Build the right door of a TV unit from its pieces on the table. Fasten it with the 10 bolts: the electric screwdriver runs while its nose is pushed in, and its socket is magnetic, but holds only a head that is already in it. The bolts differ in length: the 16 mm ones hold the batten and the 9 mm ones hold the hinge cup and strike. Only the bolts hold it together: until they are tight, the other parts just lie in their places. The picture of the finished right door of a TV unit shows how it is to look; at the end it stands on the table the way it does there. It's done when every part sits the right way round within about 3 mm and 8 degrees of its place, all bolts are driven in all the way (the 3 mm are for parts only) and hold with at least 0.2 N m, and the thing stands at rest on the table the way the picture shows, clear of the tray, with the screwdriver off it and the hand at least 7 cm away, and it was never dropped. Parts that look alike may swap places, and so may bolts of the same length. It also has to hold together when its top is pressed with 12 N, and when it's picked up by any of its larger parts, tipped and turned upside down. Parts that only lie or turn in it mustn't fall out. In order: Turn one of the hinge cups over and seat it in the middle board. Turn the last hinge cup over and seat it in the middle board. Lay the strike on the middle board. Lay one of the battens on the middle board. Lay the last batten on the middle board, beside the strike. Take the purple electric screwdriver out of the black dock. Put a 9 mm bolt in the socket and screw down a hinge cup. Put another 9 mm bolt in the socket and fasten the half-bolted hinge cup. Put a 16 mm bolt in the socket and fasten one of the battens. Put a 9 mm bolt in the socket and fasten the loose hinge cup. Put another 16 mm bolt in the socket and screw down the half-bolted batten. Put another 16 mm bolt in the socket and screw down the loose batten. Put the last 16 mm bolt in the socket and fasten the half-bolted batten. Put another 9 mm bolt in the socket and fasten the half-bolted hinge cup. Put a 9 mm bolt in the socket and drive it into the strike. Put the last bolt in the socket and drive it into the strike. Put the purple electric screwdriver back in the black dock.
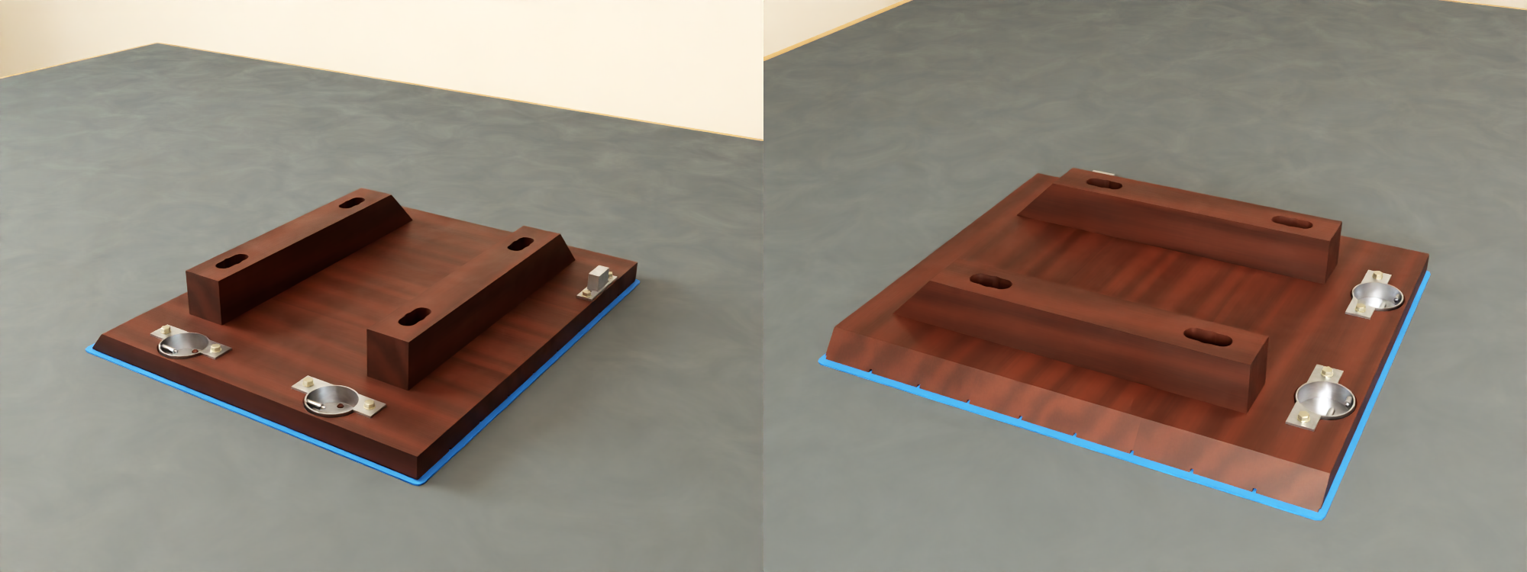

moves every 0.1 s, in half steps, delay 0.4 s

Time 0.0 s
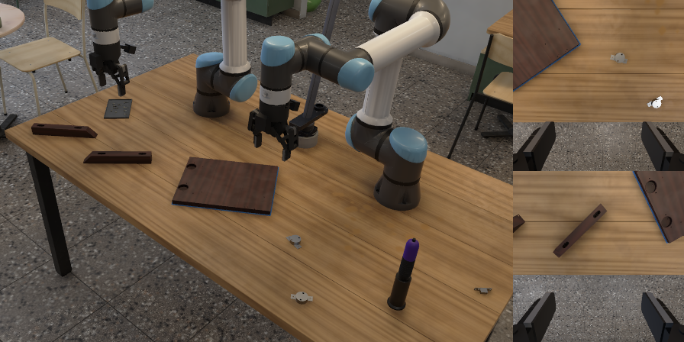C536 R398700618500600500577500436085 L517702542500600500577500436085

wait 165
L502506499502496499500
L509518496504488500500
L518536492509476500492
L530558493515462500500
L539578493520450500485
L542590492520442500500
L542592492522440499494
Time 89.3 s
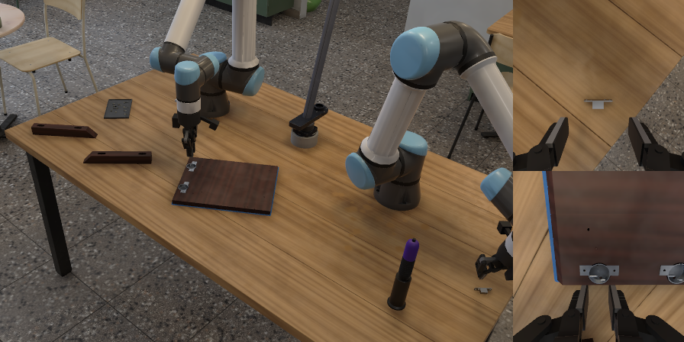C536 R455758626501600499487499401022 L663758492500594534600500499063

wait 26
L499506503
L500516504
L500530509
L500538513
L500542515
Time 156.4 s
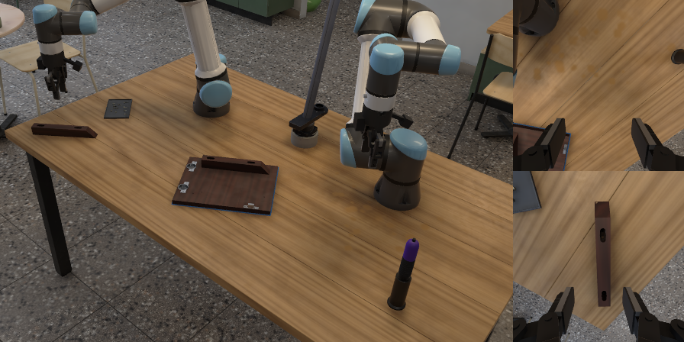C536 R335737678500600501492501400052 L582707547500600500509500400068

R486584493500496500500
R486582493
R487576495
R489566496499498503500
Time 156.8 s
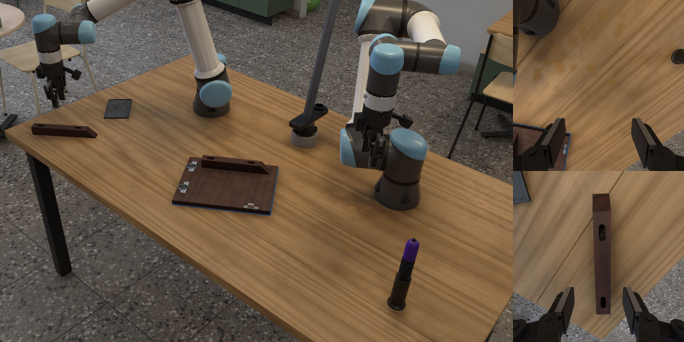C536 R332747677500600500493500400052 L582707547500600500509500400068

R492556497
R497544497
R499534498500500500500
R500522500
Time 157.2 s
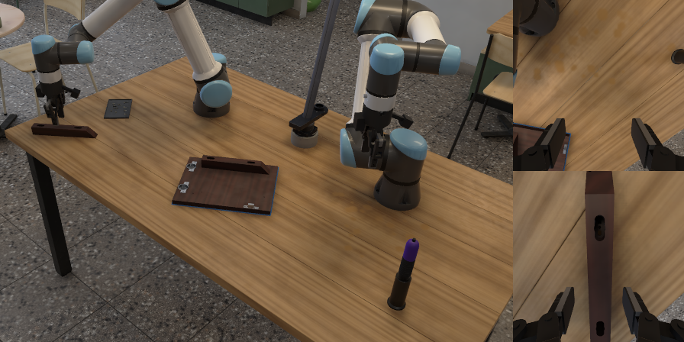C536 R329764676500600500494500400052 L582707547500600500509500400068

R500516500
R500508500
hold
hold
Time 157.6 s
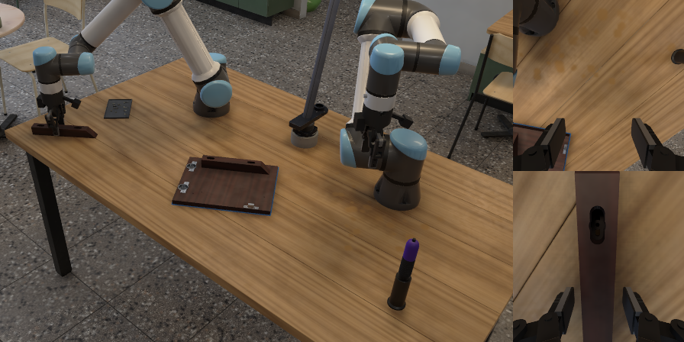C536 R328773675500600500495500400052 L582707547500600500509500400068

R500498500500500500468
hold
hold
hold
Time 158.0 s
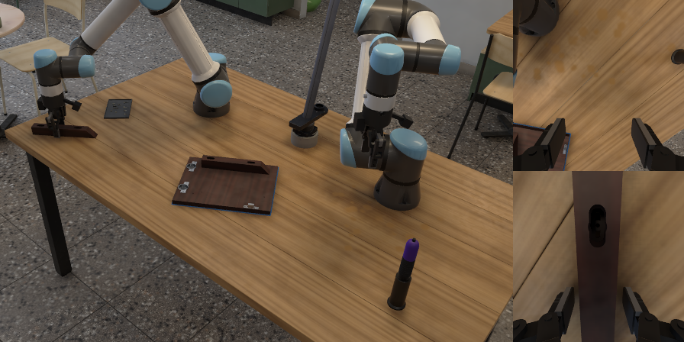C536 R328775676500600500495500400052 L582707547500600500509500400068

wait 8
R500496500 L504502489500492500500
R498488501 L507502473500484500497
R498472501 L514504449500470500500
R501458497 L523504430500456500500
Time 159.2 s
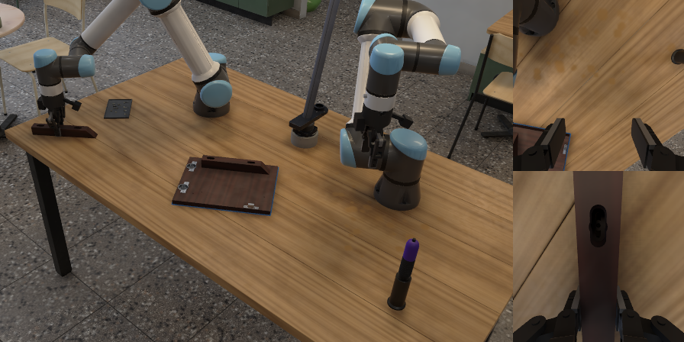C536 R328775676500600500495500400029 L582707547500600500509500400068

R512448492 L531506413500446500500
R526448486 L533506399500440500496
R549458477 L534508396500438500500
R572476469 L535506398497438499500
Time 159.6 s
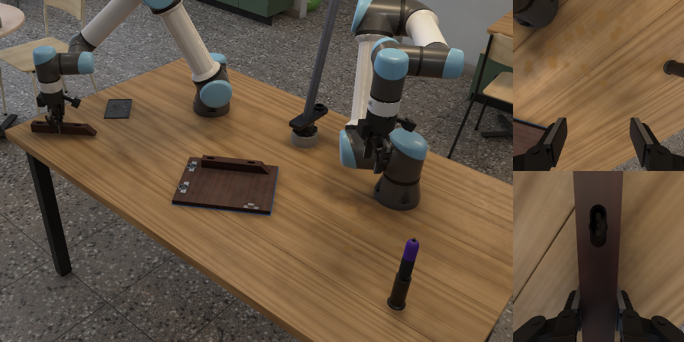C536 R328772676500600500495500400029 L584707541500600500522500402065

R587486460500502500500 L534504396497438499500
R591492454 L529502396499438498495
R594494450 L528504399499438498500
R593496453 L525504410497442499500
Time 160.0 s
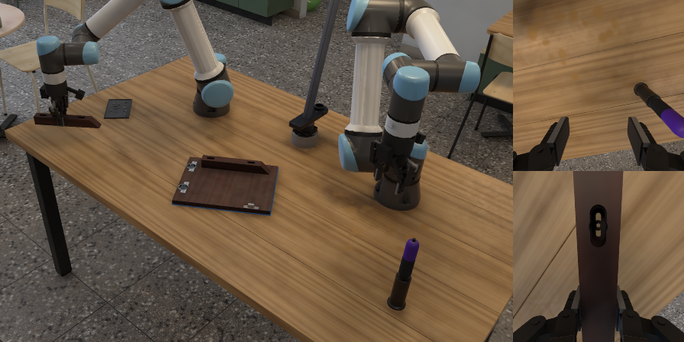C536 R336761672499600500495500400029 L592709517500600501566501425061

R593496453499502498500 L521504426498454501500
R594496450 L517502446498468501500
R594494450 L510500469497482499500
R597494451499502498500 L505500487
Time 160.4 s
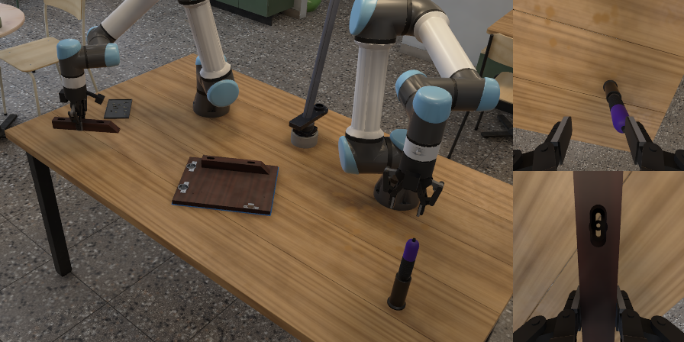C536 R356759661499600500494500400029 L598709495500600501593500462056

R598494455
R600494454
R599492452
R595492452499502498500
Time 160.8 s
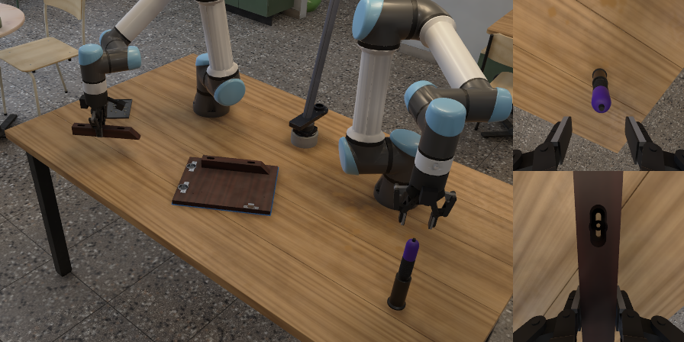C536 R377758651499600500493500400029 L601710485500600500599500483056

R596492450
R595494448
R595494448499502498500
R595492448
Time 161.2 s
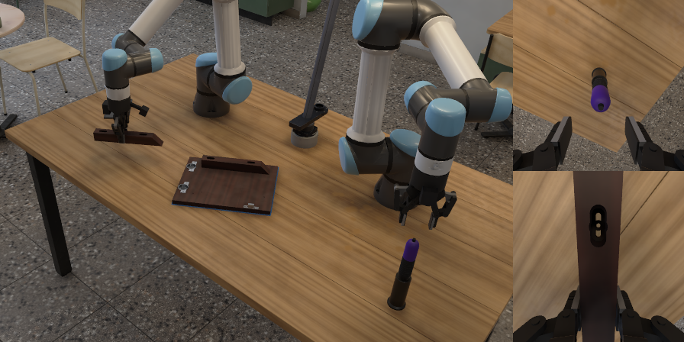C536 R398757640499600500492500400029 L601710485501600500599499483056

R595492452
R598494455
R595496457499502498500
R594496450
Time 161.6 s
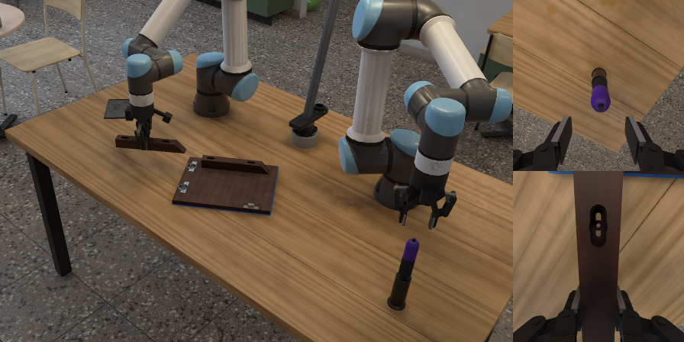C536 R418756629499600500490500400029 L601710485501600500598499483056

R592496451
R596496454
R597496453499502498500
R593496453
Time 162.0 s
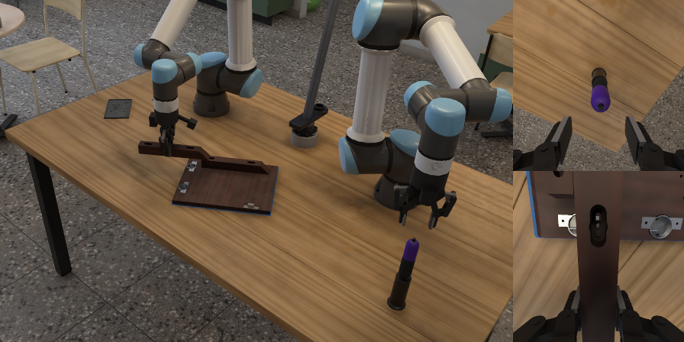C536 R437755620499600500490500401029 L601710485501600500598499483056

R595498452
R595498452497502499500
R584506457
R567516465
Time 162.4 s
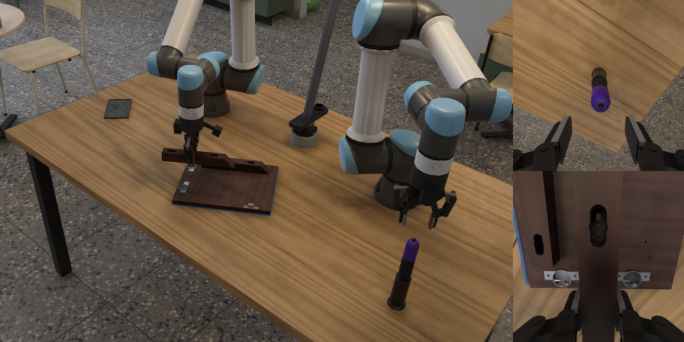C536 R460754608499600500488500401029 L601710485501600500598499483056

R542528476
R521538488499500498500
R505538497
R500528500
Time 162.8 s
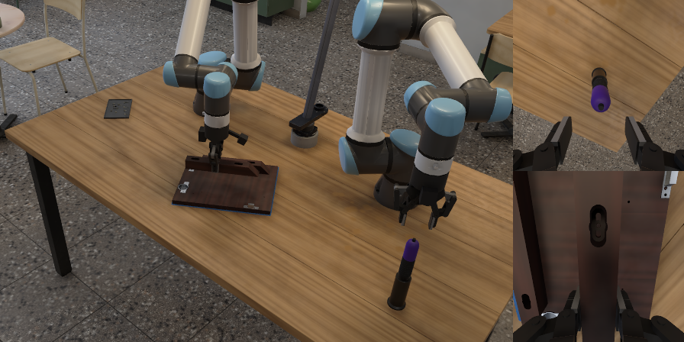C536 R479755598499600500487500401029 L601710485501600500598499483056

R497516499
hold
hold
hold
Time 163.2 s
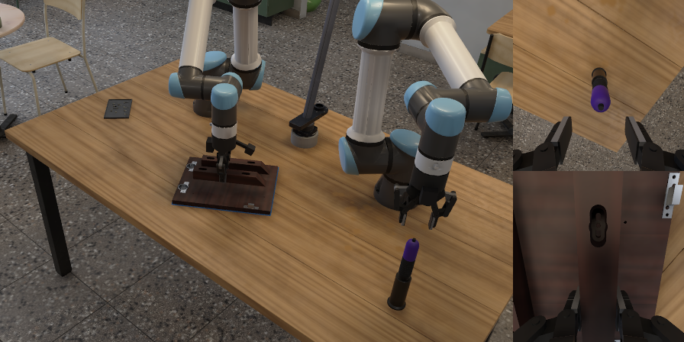C536 R483762596500600500487500401029 L601710485500600500598500483056

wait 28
R500502496
R500506487
R500510476
R498512468499500498500
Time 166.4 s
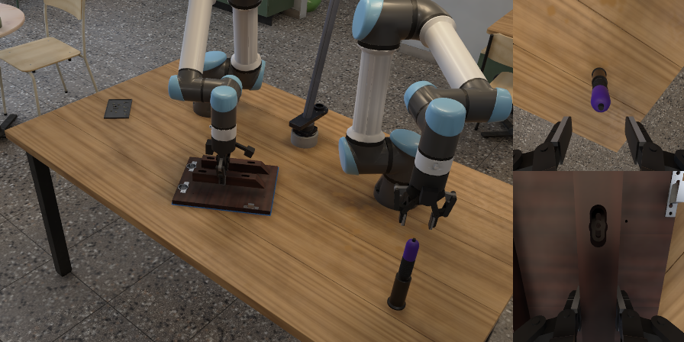C536 R483764596500600500487500401029 L601710485500600500598500483056

R497514470
R499512478
R501510488
R502508495
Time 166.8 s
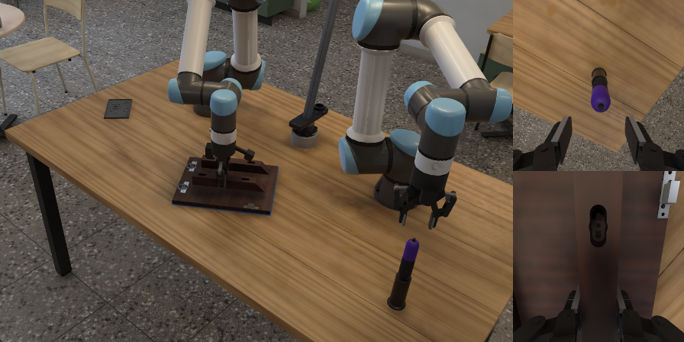C536 R483765592500600500487500401029 L601710485500600500598500483056

R501506497
R500506500
R500506500
R500506500
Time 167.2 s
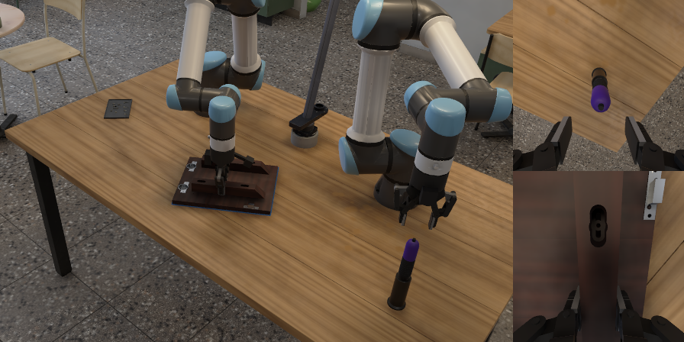C536 R483768588501600500487500401029 L601710485501600500598499483056

R500506500
R501506497
R501506497
R502504499499500498514
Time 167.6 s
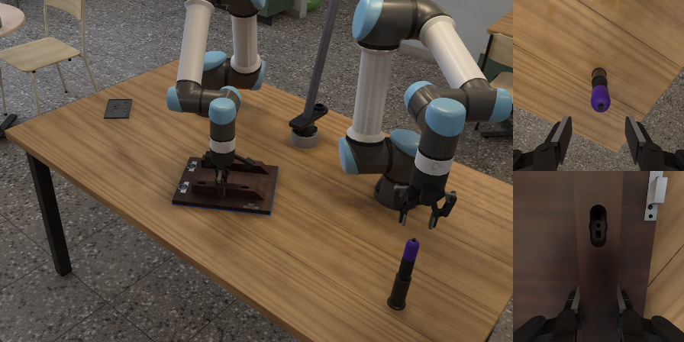C536 R483770588500600499487499401029 L601710485500600500598500483056

R502504499499500498513
hold
hold
hold
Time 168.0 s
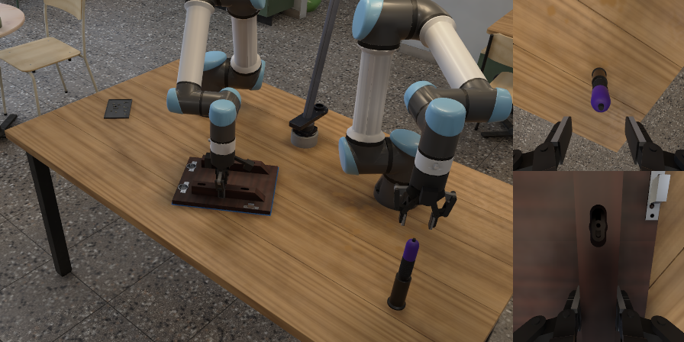C536 R483771588500600500487500401029 L601710485500600500598500483056

hold
hold
hold
hold
hold
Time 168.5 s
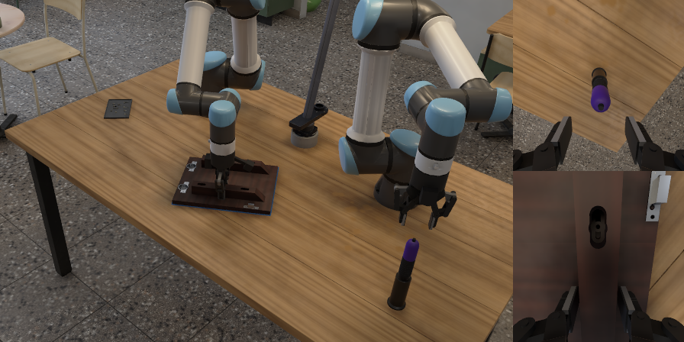C536 R483771588501600499487500401042 L601710485500600500598500483056

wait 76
R500498500
R500492500
R500482500
R503464501
R502448504
R492440512
R477444526500498500503
R458462543501498497500
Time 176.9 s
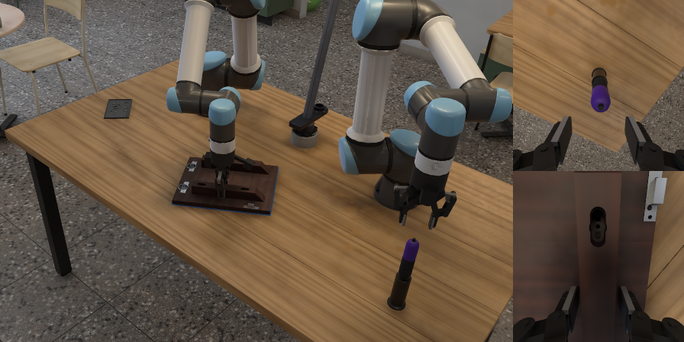C536 R483769588501600499487499401042 L601710485500600500598500483056

R445482558501498497504
R437494569501496497500
R432500573501496497503
R426502574500498496500
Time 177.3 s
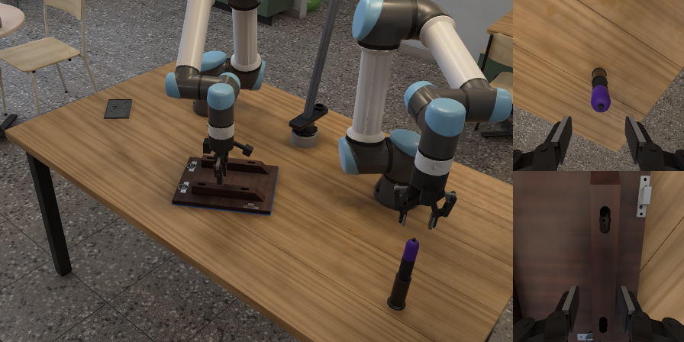C536 R481757591501600499488499401043 L601710485500600500598500483056

R424500574503496497503
R424500574503496497500
R428502577501496497500
R428502579501496497500
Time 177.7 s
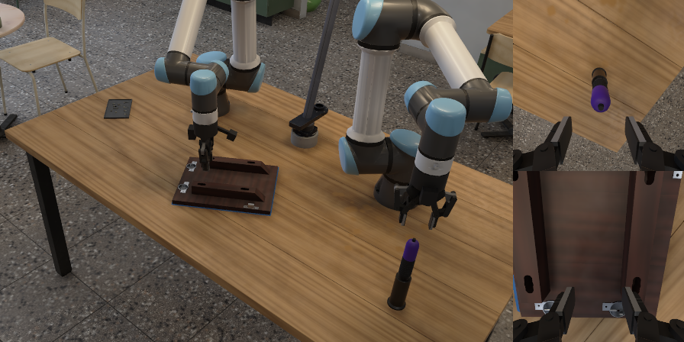C536 R468755605503600499490499401050 L601710485500600500598500483056

R428500577503498497505
R426496574503498497500
R426494574502496499503
R428496573502496499500
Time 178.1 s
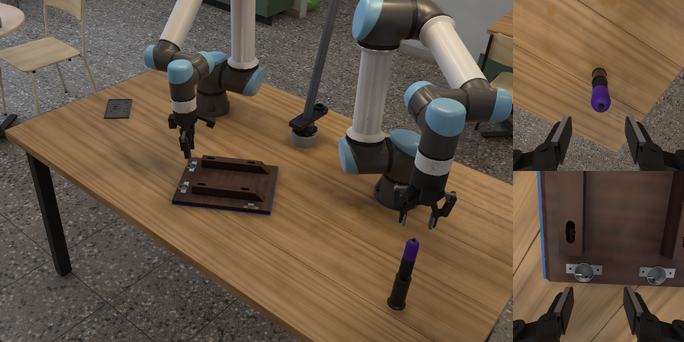C536 R452755622507600498493499400053 L601710485500600500598500483056

R430500574503496497500
R428502577503496497500
R425504581504496498505
R427504575502496499500
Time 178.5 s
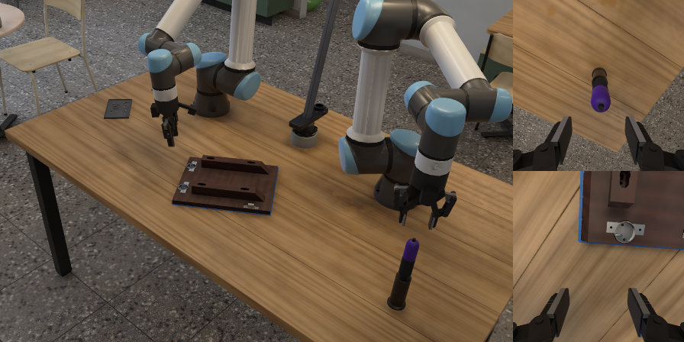C536 R437754638510600498495499400061 L601710485500600500598500483056

R429502575503498497500
R427498575503498497503
R429498575503496497505
R429500576
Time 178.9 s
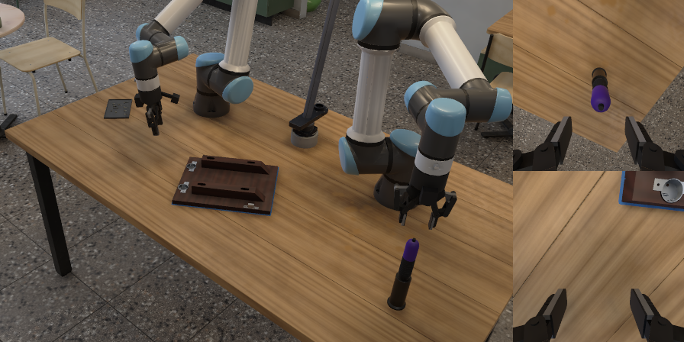C536 R421755655512599499498499400066 L601710485500600500598500483056

R431500580502496499503
R428500579501496497500
R429502576503496497503
R427502582503496497500
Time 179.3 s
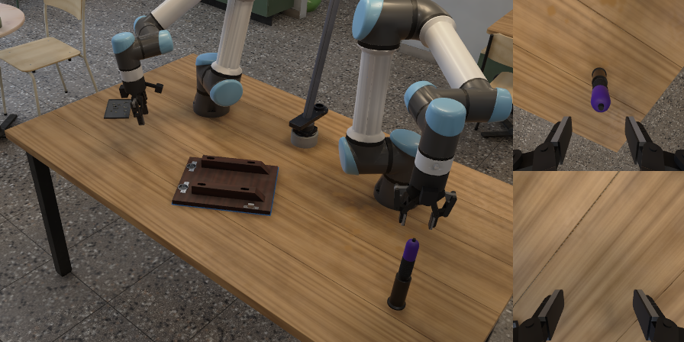C536 R406755672516599499500499400071 L601710485500600500598500483056

R429498581503496497500
R429498575503496497500
R425500572503496497505
R426500574
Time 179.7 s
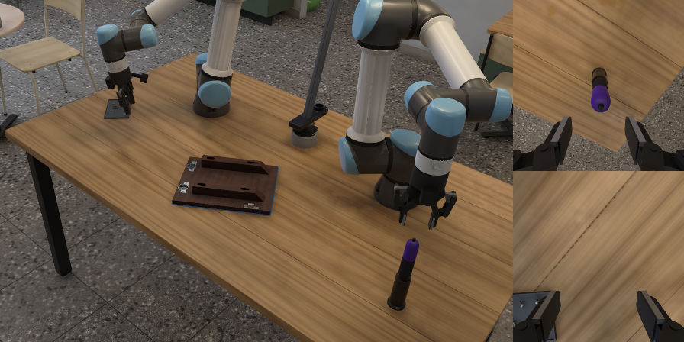C536 R392755689518598500503499400077 L601710485500600500598500483056

R429500575501496497500
R431502571501496497503
R440502561
R454502543502498499500
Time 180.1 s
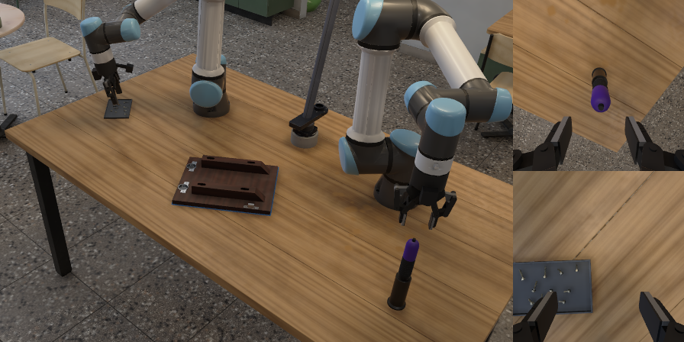C536 R376754706521598501506500400083 L601710485500600500598500483056

R469502529
R484500514
hold
hold
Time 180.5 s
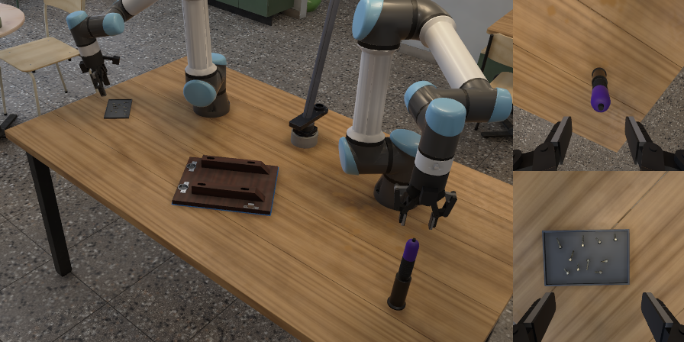C536 R362755721523597501507499400085 L601710485500600500598500483056

hold
hold
R500500500 L500500500
hold
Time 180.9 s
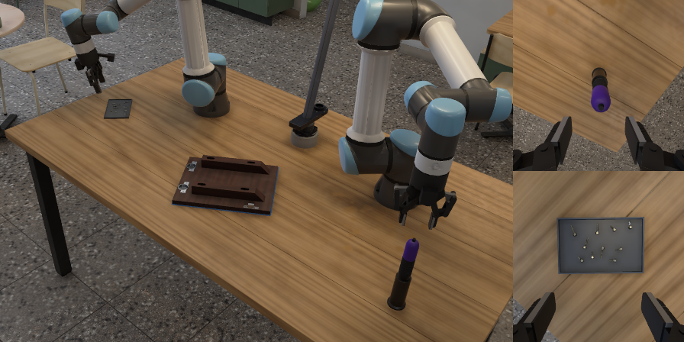C536 R358755725524597502508500400085 L601710485500600500598500483056

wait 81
R502502499500502500497 L500502500
R505506497501510502500 L502510499
R508510494503522503486 L502522499
R512514492505538506500 L503540497
R516518491506552508488 L505554496500498500495
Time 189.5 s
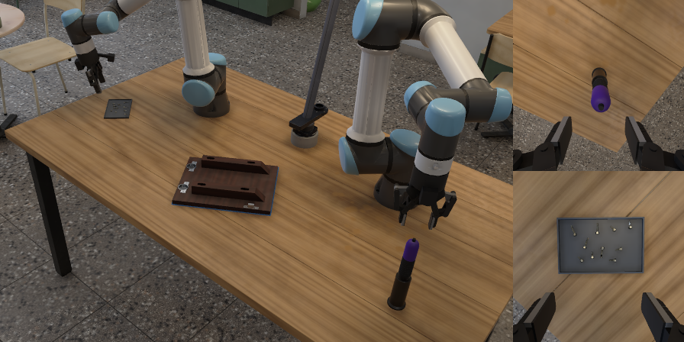C536 R358755725523597502508500400085 L601710485500600500598500483056

R518522492505562511500 L506560495
R520524491505566511488 L505558496500500500492
R523522492507566510500 L501558497
R523518492508566512487 L497554499
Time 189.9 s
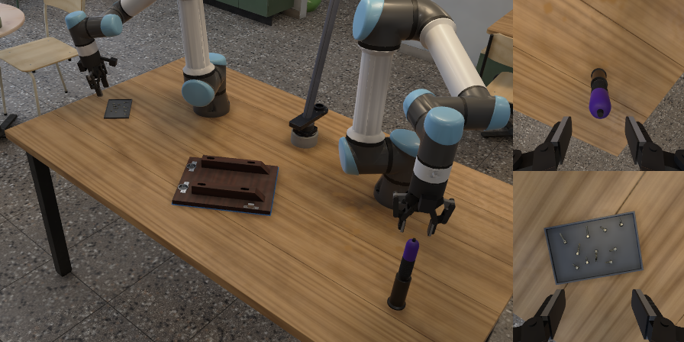C536 R360757723520598500486503401061 L601716485500600500599500483056

R523518492508566512500 L498544501
R522522490507564510488 L498532501
R520522491507560510500 L498520501498500501500
R520518491507554510500 L500512500498500501503
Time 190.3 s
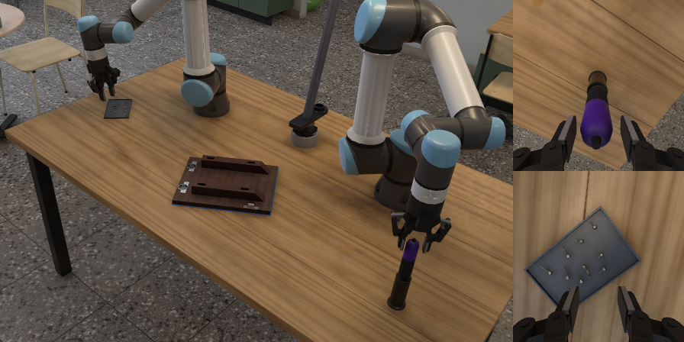C536 R364762721512599497441504419033 L602729484500600501599500483047

R515512493505542506497 L501504502500500500503
R511508495503528505500 L501500502500500500474
R505504497501512502500 L500500500
R502500499500504500500
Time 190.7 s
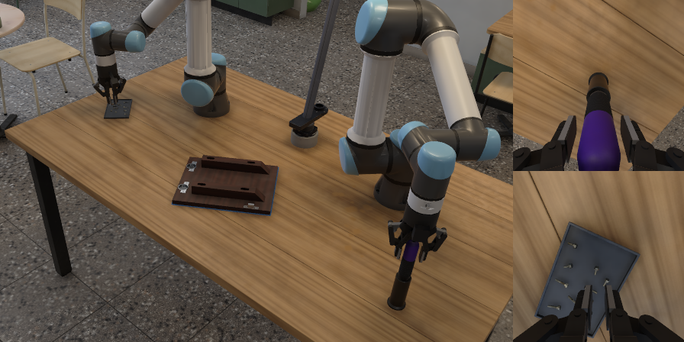C536 R369767719503600499411502455013 L601735484500600500599500483047

hold
R500500500
hold
hold
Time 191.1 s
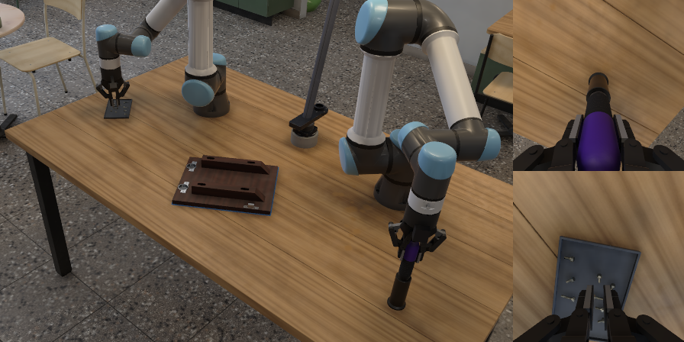C536 R371768718500600500404500472010 L602735484500600500599500483031

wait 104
R503504497500498500500
R504508494500496500500
R501510493500496500500
R499508494500496500500
R499508494500496500500
R500508496500496500500
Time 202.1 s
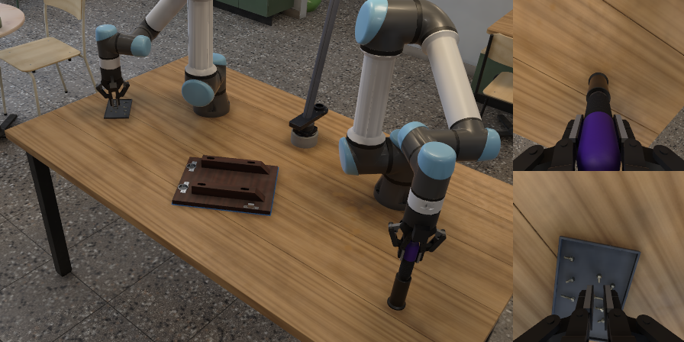C536 R371768718500600500404500471010 L602735484500600500599500483031

R502508495500496500500
R501508493
R502508495500498500500
R503508497500496500500
